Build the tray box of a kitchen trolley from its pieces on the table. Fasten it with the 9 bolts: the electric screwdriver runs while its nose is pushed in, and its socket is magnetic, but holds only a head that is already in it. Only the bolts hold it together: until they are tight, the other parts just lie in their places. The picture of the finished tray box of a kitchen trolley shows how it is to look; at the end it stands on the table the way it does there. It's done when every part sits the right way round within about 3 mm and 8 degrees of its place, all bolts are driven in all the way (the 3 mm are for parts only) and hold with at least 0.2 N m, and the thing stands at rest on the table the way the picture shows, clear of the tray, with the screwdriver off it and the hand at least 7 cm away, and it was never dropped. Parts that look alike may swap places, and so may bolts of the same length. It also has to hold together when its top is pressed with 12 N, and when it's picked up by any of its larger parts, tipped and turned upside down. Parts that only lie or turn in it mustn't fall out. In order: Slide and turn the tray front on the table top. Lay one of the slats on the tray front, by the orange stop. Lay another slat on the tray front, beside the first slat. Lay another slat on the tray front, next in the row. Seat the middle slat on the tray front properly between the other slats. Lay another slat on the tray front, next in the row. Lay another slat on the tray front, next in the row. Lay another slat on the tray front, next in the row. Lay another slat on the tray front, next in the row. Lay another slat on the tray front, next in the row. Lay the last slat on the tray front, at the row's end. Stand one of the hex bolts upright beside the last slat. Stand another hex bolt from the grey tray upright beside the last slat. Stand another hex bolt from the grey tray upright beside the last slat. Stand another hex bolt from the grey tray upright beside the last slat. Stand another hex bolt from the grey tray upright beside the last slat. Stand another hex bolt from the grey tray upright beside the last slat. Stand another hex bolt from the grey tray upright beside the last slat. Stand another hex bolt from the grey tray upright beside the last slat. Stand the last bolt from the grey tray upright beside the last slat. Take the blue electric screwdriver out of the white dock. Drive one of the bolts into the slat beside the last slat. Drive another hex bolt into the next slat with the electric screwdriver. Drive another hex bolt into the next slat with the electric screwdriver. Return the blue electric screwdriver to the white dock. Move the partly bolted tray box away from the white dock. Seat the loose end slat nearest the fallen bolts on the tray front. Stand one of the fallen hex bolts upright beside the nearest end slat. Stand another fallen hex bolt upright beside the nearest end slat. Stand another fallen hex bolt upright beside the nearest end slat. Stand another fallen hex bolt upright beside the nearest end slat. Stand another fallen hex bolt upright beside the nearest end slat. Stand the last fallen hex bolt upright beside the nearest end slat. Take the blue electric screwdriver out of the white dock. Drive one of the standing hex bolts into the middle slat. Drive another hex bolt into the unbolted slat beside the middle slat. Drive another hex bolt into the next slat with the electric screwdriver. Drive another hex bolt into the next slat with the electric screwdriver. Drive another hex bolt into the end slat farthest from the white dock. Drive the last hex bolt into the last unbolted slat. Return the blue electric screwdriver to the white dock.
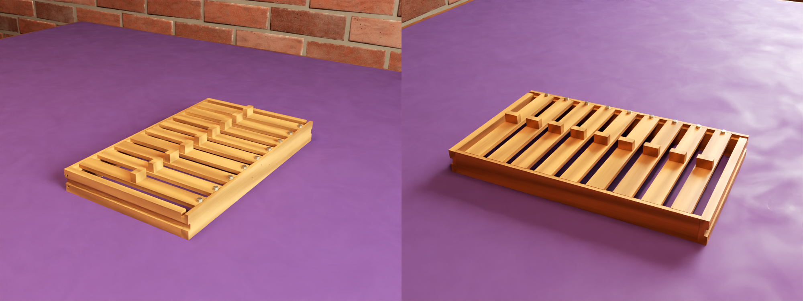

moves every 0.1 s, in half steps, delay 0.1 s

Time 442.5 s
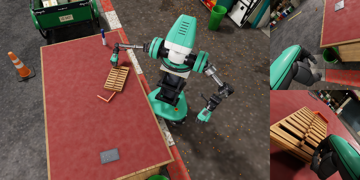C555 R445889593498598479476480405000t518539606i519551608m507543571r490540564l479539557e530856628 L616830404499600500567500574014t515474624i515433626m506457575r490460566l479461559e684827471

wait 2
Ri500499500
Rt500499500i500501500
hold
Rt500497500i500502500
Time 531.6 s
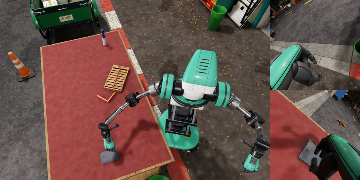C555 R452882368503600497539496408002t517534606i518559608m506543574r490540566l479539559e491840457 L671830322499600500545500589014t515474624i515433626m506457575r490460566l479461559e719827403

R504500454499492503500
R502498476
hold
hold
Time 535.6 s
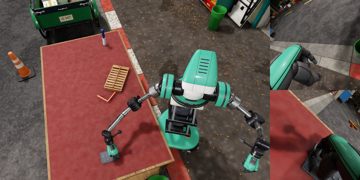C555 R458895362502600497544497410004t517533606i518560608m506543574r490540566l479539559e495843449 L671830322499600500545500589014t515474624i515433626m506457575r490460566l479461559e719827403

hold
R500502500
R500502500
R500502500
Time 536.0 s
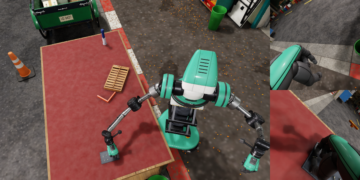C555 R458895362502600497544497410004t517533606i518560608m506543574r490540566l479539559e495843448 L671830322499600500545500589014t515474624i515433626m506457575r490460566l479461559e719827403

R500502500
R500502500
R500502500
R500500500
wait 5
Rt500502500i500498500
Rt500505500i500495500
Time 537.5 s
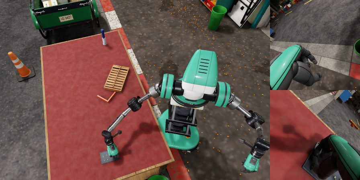C555 R458896362502600497544497410000t517538606i519555608m506543574r490540566l479539559e495843448 L671830322499600500545500589014t515474624i515433626m506457575r490460566l479461559e719827403

Rt500502500i500497500
Rt500503500
Rt500499500i500499500
Rt500500499m500500499r500500499l500500499
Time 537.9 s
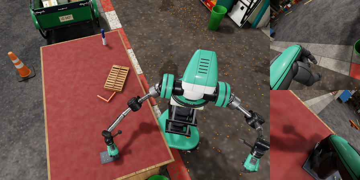C555 R458896362502600497544496410000t517539606i519553608m506543574r490540566l479539559e495844448 L671830322499600500545500589014t515474624i515433626m506457575r490460566l479461559e719827403

Ri500498499m500500498r500500498
Rl500501498
hold
Ri500499500m500500499r500501499
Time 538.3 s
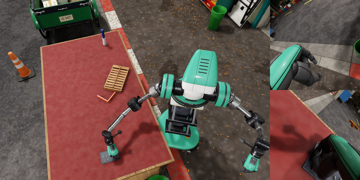C555 R458896362502600497544496410000t517539606i519552607m506543572r490540564l479540557e495844448 L671830322499600500545500589014t515474624i515433626m506457575r490460566l479461559e719827403

hold
hold
R500504500
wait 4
Re512516493
hold
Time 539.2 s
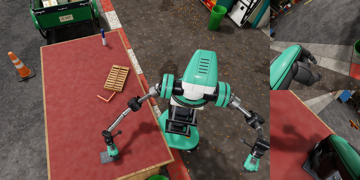C555 R458896362502600497543496410000t517539606i519552607m506543571r490541563l479540557e496844448 L671830322499600500545500589014t515474624i515433626m506457575r490460566l479461559e719827403

R501500502
R501498502
R498496501
R498492501
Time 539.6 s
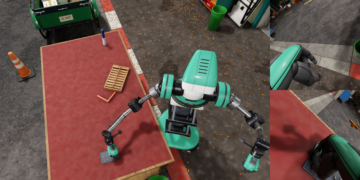C555 R458896362502600497544497410000t517538606i519552608m506543571r490541563l479540557e497846447 L671830322499600500545500589014t515474624i515433626m506457575r490460566l479461559e719828403

R500488500
R500482500
R500472500
R500460500
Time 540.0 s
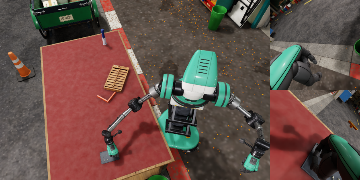C555 R458893362502600497544497410000t517538606i519552608m506543571r490541563l479540557e496845448 L671830322499600500545500589014t515474624i515433626m506457575r490460566l479461559e719828403

R500444500
R500432500
R500428500
R499436503
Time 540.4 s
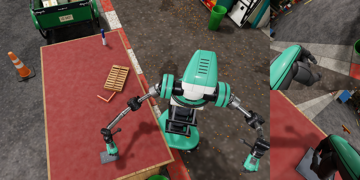C555 R458882362501600497544497410000t517538606i519552608m506543571r490541563l479540557e494843449 L671830322499600500545500589014t515474624i515433626m506457575r490460566l479461559e719828403

R501454502
R500474500
hold
hold
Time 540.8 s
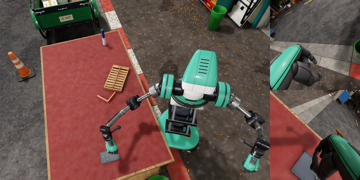C555 R458872362501600497544497410000t517538606i519552608m506543571r490541563l479540557e493840449 L671830322499600500545500589014t515474624i515433626m506457575r490460566l479461559e719828403

hold
R501498502
hold
hold
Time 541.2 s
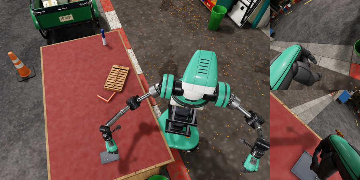C555 R458871362502600497544497410000t517538606i519552608m506543571r490541563l479540557e493840449 L671830322499600500545500589014t515474624i515433626m506457575r490460566l479461559e719828403

hold
Rt500501500i500499499
hold
hold
hold
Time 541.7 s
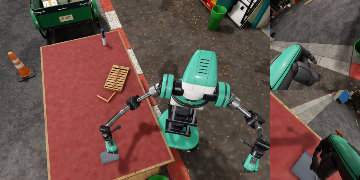C555 R458871362502600497544497410000t517539606i519552608m506543571r490541563l479540557e493840449 L671830322499600500545500589014t515474624i515433626m506457575r490460566l479461559e719828403

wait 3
R500500500
B496499500
B489497500
B481495500
B473493500
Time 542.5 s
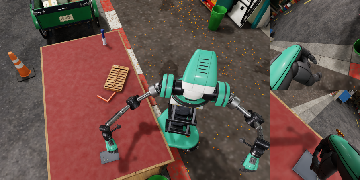C555 R458872365502600497544497410000t517539606i519552608m506543571r490541563l479540557e493840451 L671831324499600501545500589014t515474624i515433626m506457575r490460566l479461559e719828405

B466492500
B459490500
B453488500
B447487500
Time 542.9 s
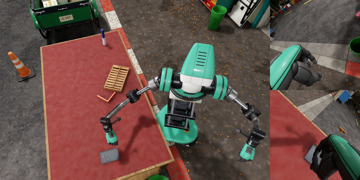C555 R457872381502600497544497410000t517539606i519552608m506543571r490541563l479540557e492840466 L670830341499600500545500589014t515474624i515433626m506457575r490460566l479461559e719828420

B442486499
B438484499
B435483500
B433483500
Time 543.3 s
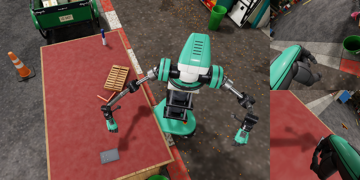C555 R456872408502600497543497410000t517539606i519552608m506543571r490541563l479540557e491840491 L669830367499600500545500589014t515474624i515433626m506457575r490460566l479461559e717828445

B431483500
B431483500
B432483500
B433483500
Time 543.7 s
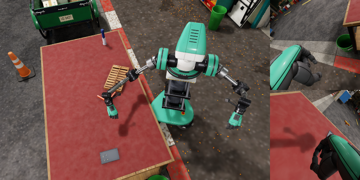C555 R454871439502600497543497410000t517539606i519552608m506543571r490541563l479540557e490840522 L668830398499600500545500589014t515474624i515433626m506457575r490460566l479461559e716828475

B435484500
B439485499
B444486499
B449487500
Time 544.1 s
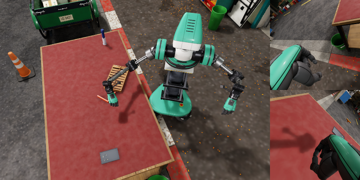C555 R453871468502600497543496410000t517539606i519552608m506543571r490541563l479540557e489840551 L666830426499600500546500589014t515474624i515433626m506457575r490460566l479461559e715828504

B454488500
B460490500
B467492500
B475494500
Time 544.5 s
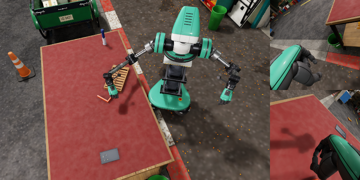C555 R452871487502600497543496410000t517539606i519552608m506543571r490541563l479540557e488840572 L665830446499600500545500589014t515474624i515433626m506457575r490460566l479461559e714828525

B483496500
B491498500
hold
hold
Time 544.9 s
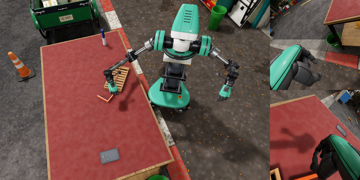C555 R452871494502600497543496410000t517539606i519552608m506543571r490541563l479540557e487840580 L665830453499600500545501589014t515474624i515433626m506457575r490460566l479461559e714828533

hold
hold
hold
hold
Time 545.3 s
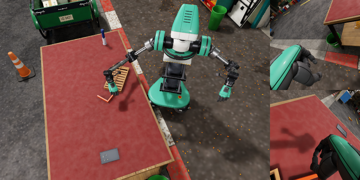C555 R452872493502600497543497410000t517539606i519552608m506543571r490541563l479540557e487840580 L665830452499600500545500589014t515474624i515433626m506457575r490460566l479461559e714828533

hold
hold
hold
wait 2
R501500509500502500500
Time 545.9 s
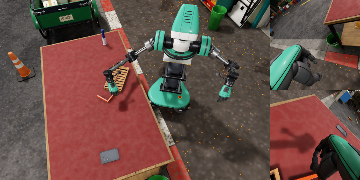C555 R452872493502600497543497410000t517539606i519552608m506543571r490541563l479540557e487840580 L665830452499600500545500589014t515474624i515433626m506457575r490460566l479461559e714828533

R500502521500504500500
R501502541497508499500
R500502564496512498500
R502504587496516498500
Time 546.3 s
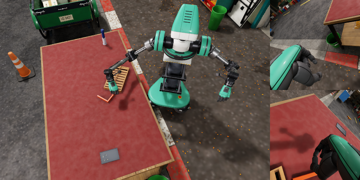C555 R452872498502600496540496409000t517539606i519552608m506543571r490541563l479540557e487842586 L665830452499600500545500589014t515474624i515433626m506457575r490460566l479461559e714828533

R504504599495518496500
R504506604495520496500
R503508605497522495500
R501508606498522497500
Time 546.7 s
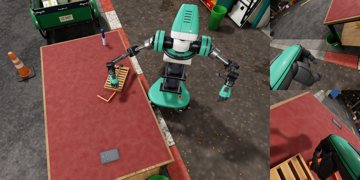C555 R453873518503600492527491404000t517539606i519552608m506543571r490541563l479540557e490848608 L665830452499600500545500589014t515474624i515433626m506457575r490460566l479461559e714828533

R499506607496520498500
R500506608496520498500
R501508610498522497500
R502508607498522497500
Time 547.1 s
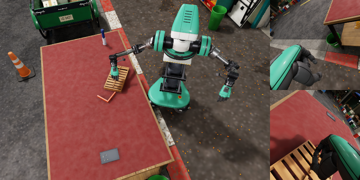C555 R453874541502599487512487402000t517539606i519552608m506543571r490541563l479540557e503856624 L665830452499600500545500589014t515474624i515433626m506457575r490460566l479461559e714828533

R504508606496520498500
R504508606496520498500
R503508605496520498500
R504508604495520499500
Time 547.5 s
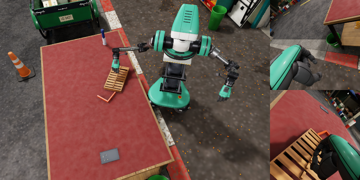C555 R453875564501599484495484401000t517539606i519552608m506543571r490541563l479540557e517861635 L665830452499600500546500589014t515474624i515433626m506457575r490460566l479461559e714828533

R503510602495522499500
R503516589496518498500
R503522570496514498500
R501526546497510499500
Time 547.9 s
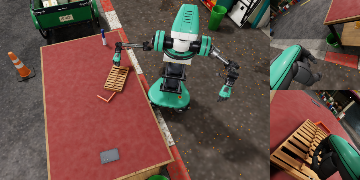C555 R453877585499598480481480404000t517539606i519552608m506543571r490541563l479540557e530863641 L665830452499600500545500589014t515474624i515433626m506457575r490460566l479461559e714828533

R501528522500504500500
R501522509
R499516503
R500508500
